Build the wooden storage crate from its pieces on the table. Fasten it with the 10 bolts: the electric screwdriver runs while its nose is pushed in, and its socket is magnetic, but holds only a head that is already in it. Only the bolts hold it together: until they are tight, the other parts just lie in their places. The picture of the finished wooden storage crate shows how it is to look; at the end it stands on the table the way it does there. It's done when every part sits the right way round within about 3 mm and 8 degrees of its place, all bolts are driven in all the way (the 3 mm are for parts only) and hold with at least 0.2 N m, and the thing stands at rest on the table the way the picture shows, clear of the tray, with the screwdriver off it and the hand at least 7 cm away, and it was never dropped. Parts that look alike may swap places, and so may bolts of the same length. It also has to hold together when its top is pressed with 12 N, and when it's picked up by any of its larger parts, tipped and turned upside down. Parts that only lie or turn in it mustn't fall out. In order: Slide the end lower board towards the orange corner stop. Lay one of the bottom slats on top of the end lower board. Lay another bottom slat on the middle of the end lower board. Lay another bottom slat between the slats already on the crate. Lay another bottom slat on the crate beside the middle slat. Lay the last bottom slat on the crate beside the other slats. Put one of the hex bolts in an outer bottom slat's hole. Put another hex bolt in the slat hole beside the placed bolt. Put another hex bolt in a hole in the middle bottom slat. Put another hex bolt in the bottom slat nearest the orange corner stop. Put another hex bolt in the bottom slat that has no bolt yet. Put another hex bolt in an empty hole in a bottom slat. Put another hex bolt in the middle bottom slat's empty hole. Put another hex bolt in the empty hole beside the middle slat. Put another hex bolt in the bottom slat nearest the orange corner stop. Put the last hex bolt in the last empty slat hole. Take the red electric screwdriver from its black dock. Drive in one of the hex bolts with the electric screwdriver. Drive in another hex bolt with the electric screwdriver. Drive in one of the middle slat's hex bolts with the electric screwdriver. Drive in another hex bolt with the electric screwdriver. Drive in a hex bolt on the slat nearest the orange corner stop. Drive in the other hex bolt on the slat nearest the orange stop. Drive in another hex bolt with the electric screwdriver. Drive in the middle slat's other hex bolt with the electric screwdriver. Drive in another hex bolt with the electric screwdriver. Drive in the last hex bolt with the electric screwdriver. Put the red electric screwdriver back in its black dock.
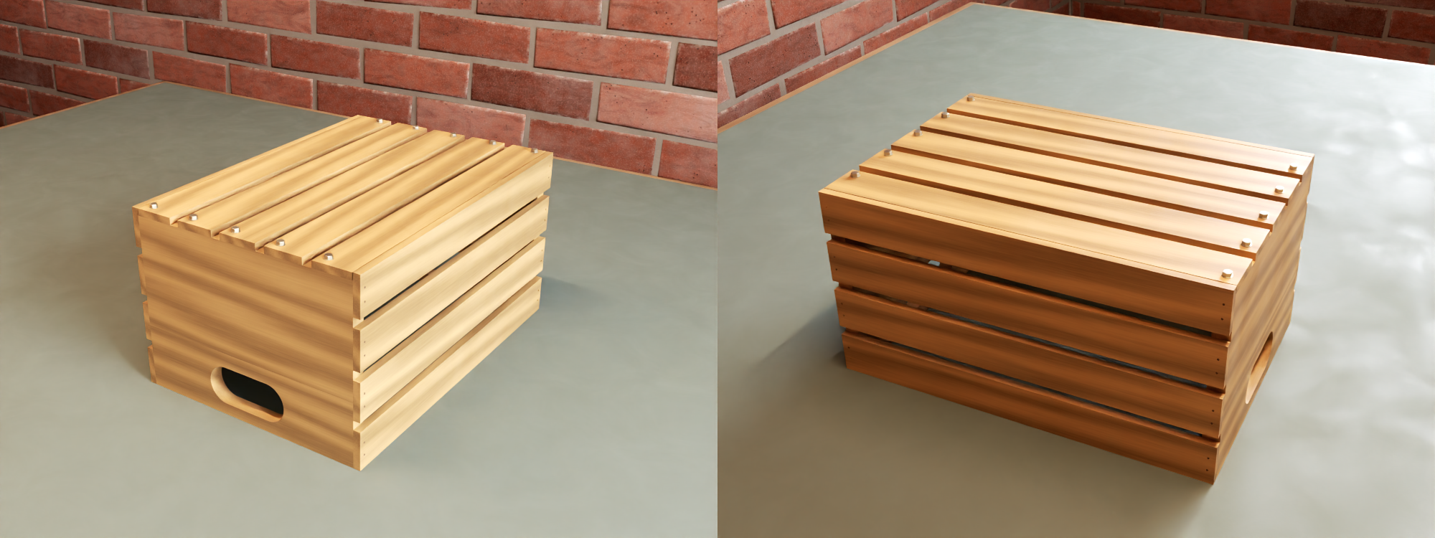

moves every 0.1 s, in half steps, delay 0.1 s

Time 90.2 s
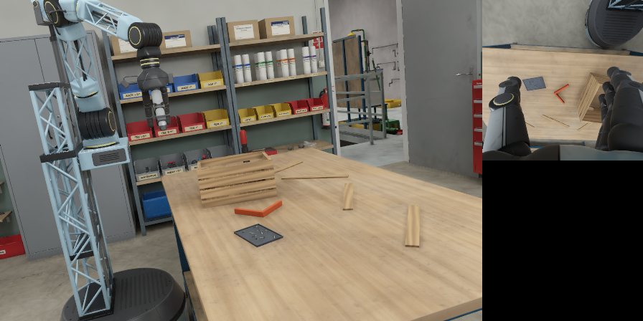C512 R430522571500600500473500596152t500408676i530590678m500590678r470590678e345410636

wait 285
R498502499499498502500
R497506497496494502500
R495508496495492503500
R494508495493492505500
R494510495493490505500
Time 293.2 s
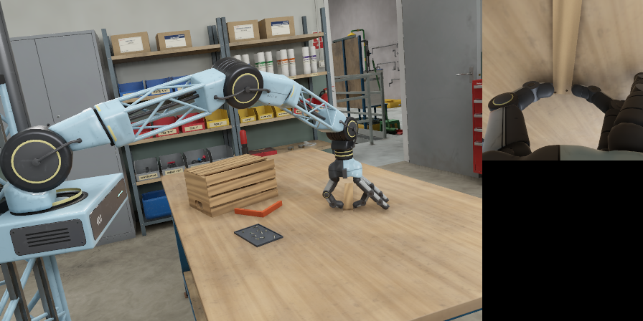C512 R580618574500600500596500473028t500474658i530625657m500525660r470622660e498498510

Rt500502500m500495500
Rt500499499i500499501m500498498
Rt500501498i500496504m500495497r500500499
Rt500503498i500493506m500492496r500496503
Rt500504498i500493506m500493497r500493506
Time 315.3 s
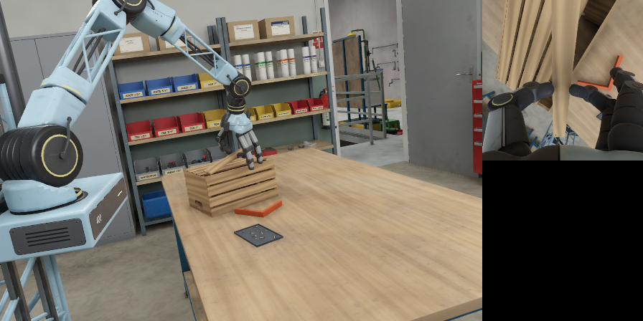C512 R487567615486597521575524439025t500473659i530594676m500521661r470595676e422435539

R517524530468540489500
R513530524473536488500
R507534516478530489500
R504534508484522491500
R500526506490512494500m500482491
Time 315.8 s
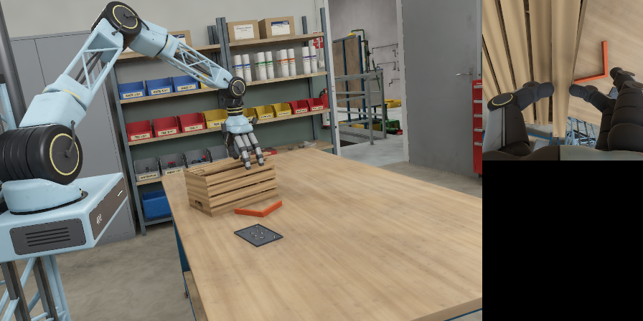C512 R490573620498600502555503416025t500473659i530594676m500521661r470595676e414447553

hold
R500502497
hold
hold
hold
hold
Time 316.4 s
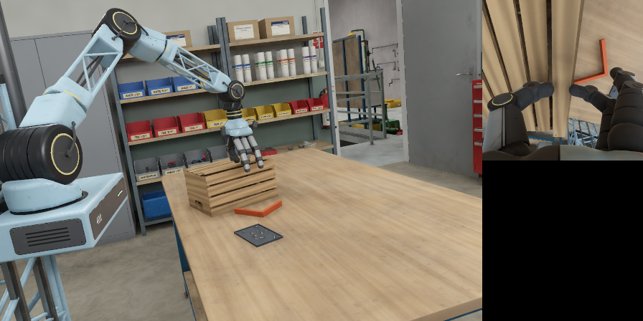C512 R490576621500600499552499415025t500473659i530594676m500521661r470595676e412451557

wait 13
R500502500
R499506504502502501500
R499508504
R500506500
R500504497
R500504497
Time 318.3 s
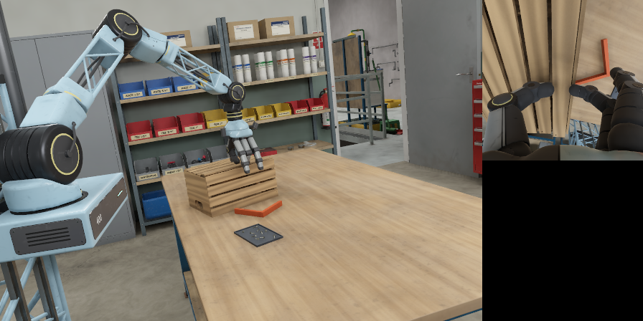C512 R490577621499600500551500414025t500473659i530594676m500521661r470595676e413451557

hold
R500502500
R500502500
hold
hold
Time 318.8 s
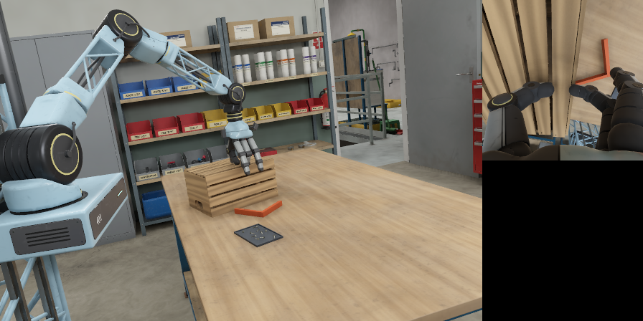C512 R490578621499600500551500414025t500473659i530594676m500521661r470595676e413452558

hold
hold
hold
hold
hold
hold
hold
hold
Rt500513493
hold
hold
hold
hold
hold
hold
hold
R501500498
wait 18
R498500499501498498500
hold
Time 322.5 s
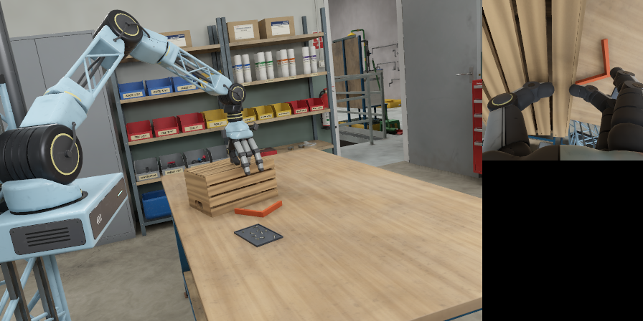C512 R490578621499600500551500414025t500473659i530594676m500522661r470595676e413451558

hold
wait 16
Rt500508496m500488495
Rt500502499m500497499
Rt500499500m500501500
hold
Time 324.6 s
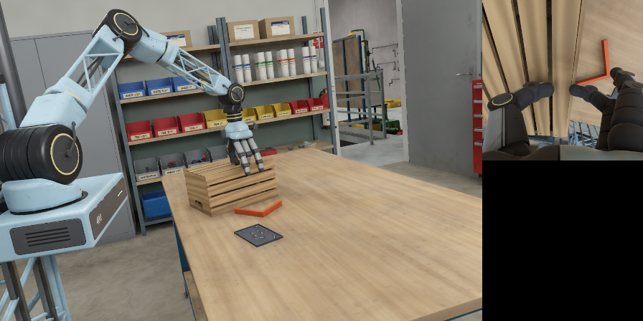C512 R490578621500600500552500415025t500473659i530594676m500522661r470595676e412451557

Rt500498500m500502500
Rt500498500m500502500
Rt500496500i500502499m500505500r500502499
Rt500498500m500505500
Rm500505500
hold
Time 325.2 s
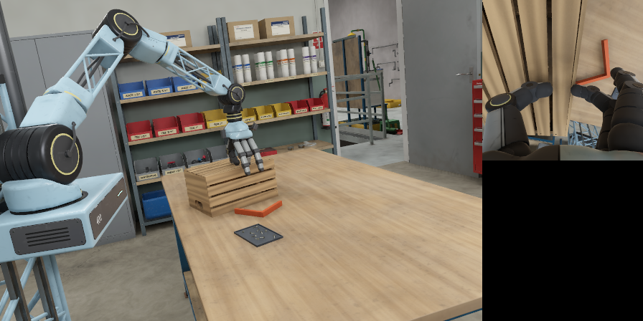C512 R490578621500600500552500415032t500470658i530596675m500526660r470596676e413451557

hold
Rm500501501
hold
Rm500500501
hold
hold
Rm500500501
Rm500499501
hold
hold
hold
hold
Rm500499500
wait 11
R500498500t500499500m500501500
R500482500
R504466501499500502500i500506498m500502500r500505497
